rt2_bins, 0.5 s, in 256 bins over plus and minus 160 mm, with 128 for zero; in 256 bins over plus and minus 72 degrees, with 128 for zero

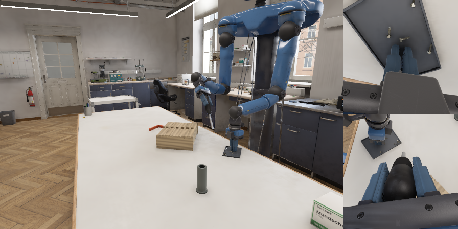R 446 -81 270, 22 67 -71, 95 0 30, 38. L 422 102 18, -1 0 -100, -14 -99 0, 7. Base. Camera 1428 722 501, -63 -74 -23, -76 65 -2

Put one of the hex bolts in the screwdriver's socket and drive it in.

0 128 128 128 128 128 128 179 127 129 124 128 128 129 254 128 128 128
